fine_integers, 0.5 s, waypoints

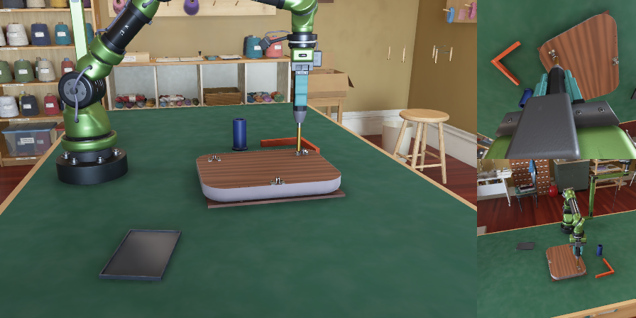R 514 -77 181, 0 0 -100, -25 -97 0, 32. Camera 200 -1078 375, 15 94 -32, 99 -16 -1
51372,-7665,18084,-31171,3895,-59,3232

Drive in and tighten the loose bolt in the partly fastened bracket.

51391,-7638,17939,-31169,3886,-71,104
